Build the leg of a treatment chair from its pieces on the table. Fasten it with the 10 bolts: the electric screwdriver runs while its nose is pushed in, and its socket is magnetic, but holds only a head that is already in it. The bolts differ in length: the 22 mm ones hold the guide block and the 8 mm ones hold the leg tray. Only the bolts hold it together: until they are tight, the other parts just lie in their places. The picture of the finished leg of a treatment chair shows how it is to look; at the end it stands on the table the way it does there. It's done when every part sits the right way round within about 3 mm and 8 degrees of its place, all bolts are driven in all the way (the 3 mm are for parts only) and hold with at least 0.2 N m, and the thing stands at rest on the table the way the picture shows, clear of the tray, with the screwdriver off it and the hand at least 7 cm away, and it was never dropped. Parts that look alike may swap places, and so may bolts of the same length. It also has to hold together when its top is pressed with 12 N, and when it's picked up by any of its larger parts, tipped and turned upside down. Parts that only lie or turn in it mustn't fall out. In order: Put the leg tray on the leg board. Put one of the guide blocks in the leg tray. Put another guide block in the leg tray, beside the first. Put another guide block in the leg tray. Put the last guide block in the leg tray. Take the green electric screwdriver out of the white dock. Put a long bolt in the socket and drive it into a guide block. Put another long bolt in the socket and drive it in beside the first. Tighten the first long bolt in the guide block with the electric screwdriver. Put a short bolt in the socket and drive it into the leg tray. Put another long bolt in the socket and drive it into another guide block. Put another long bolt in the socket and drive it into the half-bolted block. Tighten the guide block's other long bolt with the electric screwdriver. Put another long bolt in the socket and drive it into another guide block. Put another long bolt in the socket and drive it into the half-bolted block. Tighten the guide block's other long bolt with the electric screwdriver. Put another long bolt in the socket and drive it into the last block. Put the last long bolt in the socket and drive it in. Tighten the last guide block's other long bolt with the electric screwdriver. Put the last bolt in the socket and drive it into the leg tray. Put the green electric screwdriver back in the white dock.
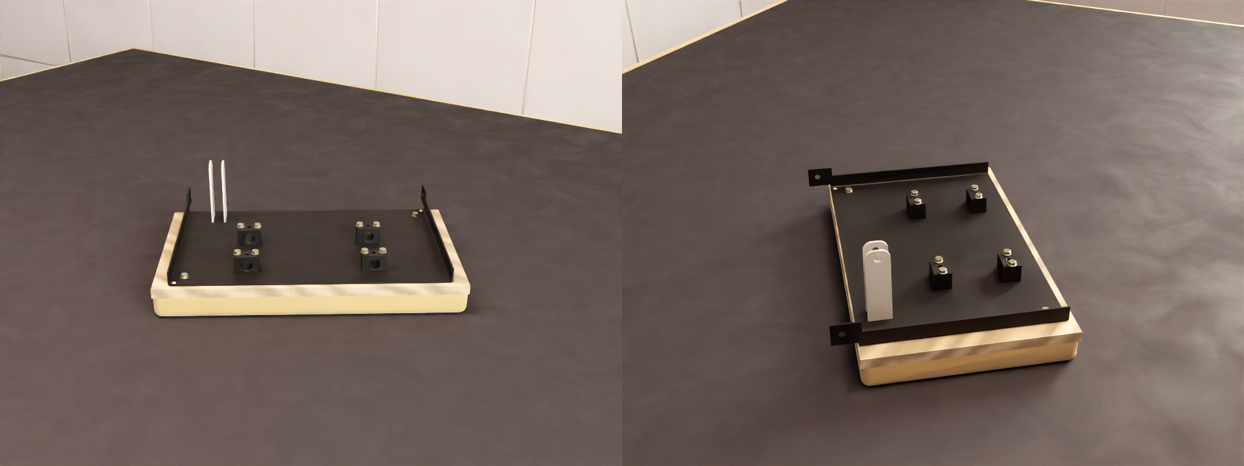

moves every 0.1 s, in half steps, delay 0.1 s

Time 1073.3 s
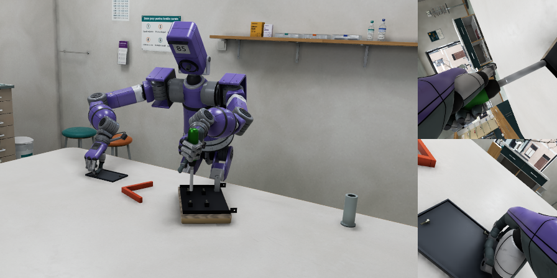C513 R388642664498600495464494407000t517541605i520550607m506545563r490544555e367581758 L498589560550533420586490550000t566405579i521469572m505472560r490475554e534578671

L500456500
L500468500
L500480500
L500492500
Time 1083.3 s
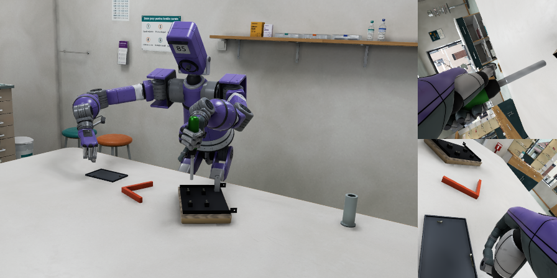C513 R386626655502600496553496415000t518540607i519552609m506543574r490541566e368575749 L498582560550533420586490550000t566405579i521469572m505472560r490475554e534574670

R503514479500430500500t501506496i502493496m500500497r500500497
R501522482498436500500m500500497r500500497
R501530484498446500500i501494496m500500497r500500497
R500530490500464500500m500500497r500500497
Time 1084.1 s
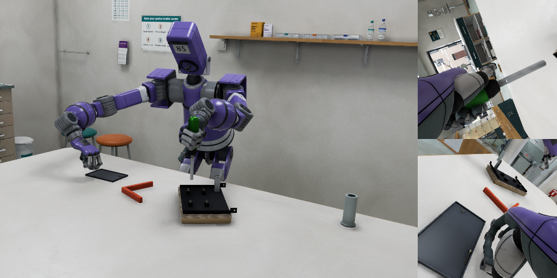C513 R387633650505600498588495453000t518541606i522551608m506543567r490541558e382579729 L498582560550533420586490550000t566405579i521469572m505472560r490475554e533574670

R498500500m500500497
Rm500501498r500501499
Rm500501498r499501499
Rm500501499
Rm500501499
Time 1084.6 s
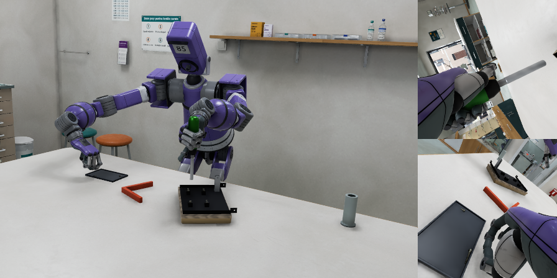C513 R387633650504600498588495453000t518541606i522551608m506545562r489544556e382579729 L498582560550533420586490550000t566405579i521469572m505472560r490475554e533574670

Rr500501500
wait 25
R500504502
R503512506
R506520509
R508528513
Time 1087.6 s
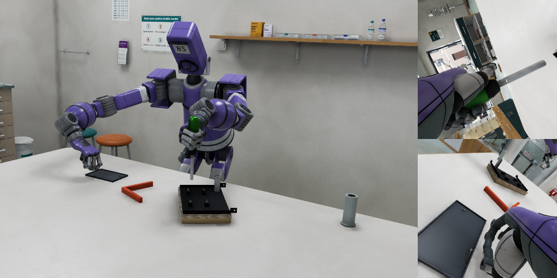C513 R387634651504600498588495453000t518541606i522551608m506545562r489544556e381580730 L498582560550533420586490550000t566405579i521469572m505472560r490475554e534574670

R506530511
R505522507
R503514504
hold
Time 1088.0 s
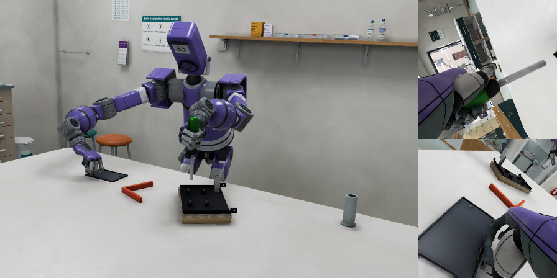C513 R388640653504600498588495453000t518541606i522551608m506545562r489544556e381583732 L498582560550533420586490550000t566405579i521469572m505472560r490475554e534574670

R500502500
hold
hold
hold
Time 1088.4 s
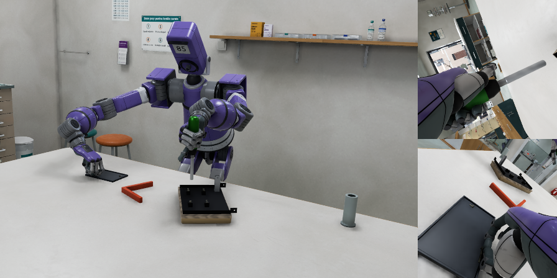C513 R388640653504600498588495453000t518541606i522551608m506545562r489544556e381583732 L498582560550533420586490550000t566405579i521469572m505472560r490475554e534574670

hold
hold
hold
hold
R500504500
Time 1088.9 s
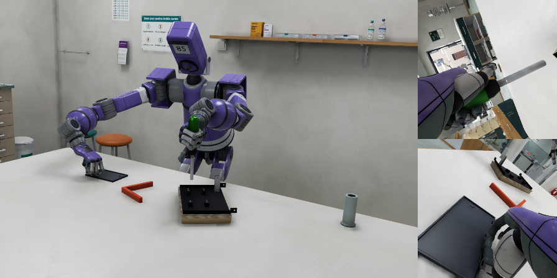C513 R388640653504600498588495453000t518541606i522551608m506545562r489544556e381583732 L498582560550533420586490550000t566405579i521469572m505472560r490475554e533574670

R500506500
R500504500
R500502502
R501504506
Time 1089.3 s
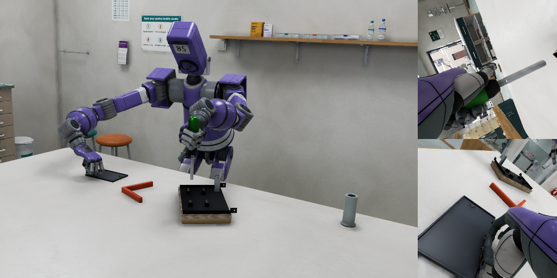C513 R389640653504600498588495453000t518541606i522550607m506545562r489544556e381583732 L498582560550533420586490550000t566405579i521469572m505472560r490475554e533574670

R504506510
R504506511
R504506511
R504504511t501504498i499496498m500500501
